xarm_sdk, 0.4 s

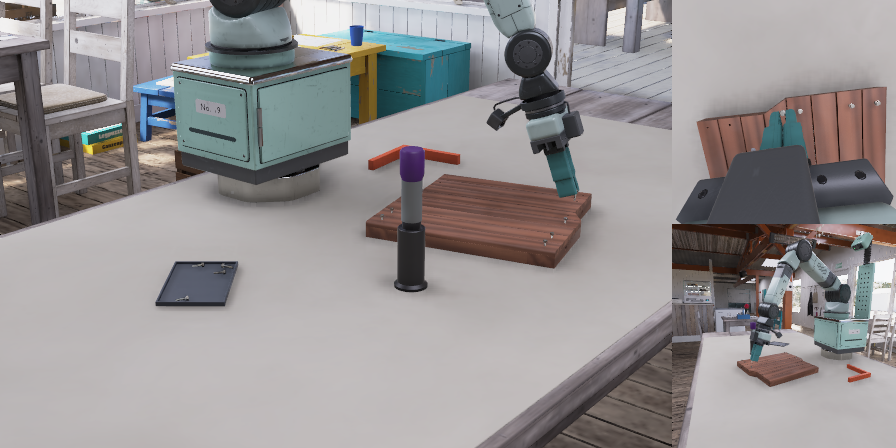R 549 123 79, 32 8 -94, 29 -96 1, 6. Camera 1287 -1265 583, -62 70 -34, 75 66 -1
arm.set_servo_cartesian([548.8, 123.0, 78.7, 179.1, -19.3, 17.4])
arm.set_gripper_position(55)

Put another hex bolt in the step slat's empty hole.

arm.set_servo_cartesian([543.8, 136.7, 61.7, 179.2, -19.3, 17.5])
arm.set_gripper_position(4)
